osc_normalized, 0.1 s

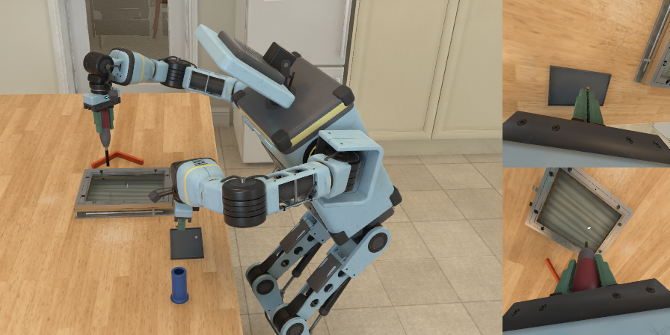R 575 -372 233, 0 6 -100, 87 50 3, 34. L 435 20 73, 1 -25 -97, -29 -93 24, 2. Base. Camera 808 1388 1043, -35 -81 -48, -93 38 4

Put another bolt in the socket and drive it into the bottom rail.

[-0.036, 0.130, 0.026, 0.047, -0.006, 0.000, 0.55, 0.056, -0.073, 0.027, -0.112, -0.081, -0.200, 0.95, 0.000, 0.000, 0.000]
